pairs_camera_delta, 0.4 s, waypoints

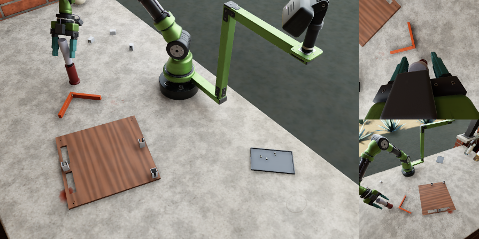R -462 -262 1342, -12 97 23, -98 -15 14, 62. Camera 970, 0 -68 -74

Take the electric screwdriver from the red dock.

position x=+0 y=+0 z=+0 rotation rx=+0.0 ry=+0.0 rz=+0.0 grip=-40
